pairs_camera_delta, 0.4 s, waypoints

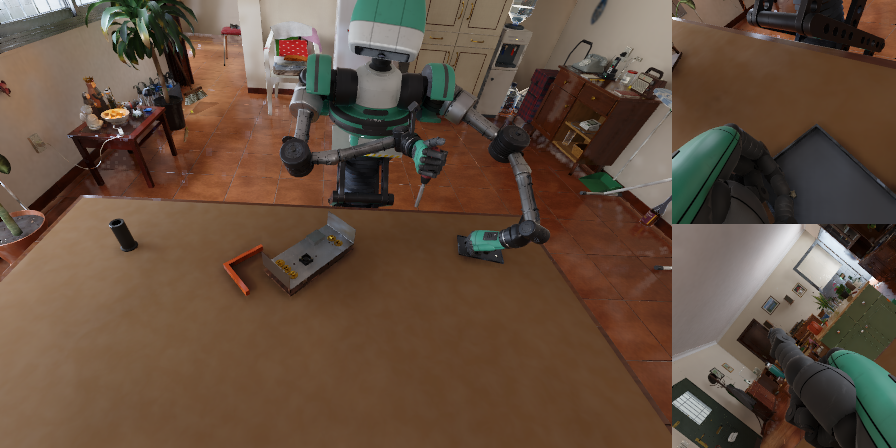R 309 -161 777, 83 35 -42, -55 43 -72, 0, tips 65 95 80, 21 36 68, 5 32 57, -11 29 52, -27 35 66. L 477 91 1043, 9 58 81, 90 31 -31, 0, tips 17 -39 106, 19 -52 108, 7 -43 70, -10 -41 62, -21 -39 57. Base. Camera 1515, 7 -73 -68

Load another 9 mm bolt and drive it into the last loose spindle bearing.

R: position x=+0 y=-1 z=+0 rotation rx=+0.1 ry=-0.1 rz=+0.2 thumb thumb_x=-1 thumb_y=+1 thumb_z=+0 index index_x=+0 index_y=+2 index_z=-4 middle middle_x=+0 middle_y=+3 middle_z=-1 ring ring_x=+0 ring_y=+2 ring_z=-3 little little_x=+0 little_y=+2 little_z=-3 | L: position x=-29 y=-24 z=-25 rotation rx=+2.8 ry=-13.2 rz=+2.4 thumb thumb_x=+0 thumb_y=-1 thumb_z=-1 index index_x=+0 index_y=+1 index_z=-1 middle middle_x=+0 middle_y=+0 middle_z=+0 ring ring_x=+0 ring_y=+0 ring_z=+0 little little_x=+0 little_y=+0 little_z=+0 | base forward=+0 left=+0 turn_left=+0.0
